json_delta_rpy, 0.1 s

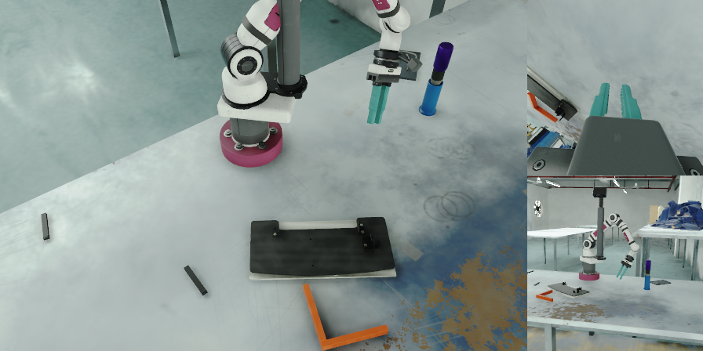R -73 319 73, 52 -6 -85, -60 69 -41, 15. Camera 812 264 857, -63 -18 -76, -21 98 -6

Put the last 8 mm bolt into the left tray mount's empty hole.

{"arm": {"position": {"x": -20.8, "y": 1.5, "z": -0.1}, "rotation": {"roll": 0.9, "pitch": -0.8, "yaw": 4.0}}}
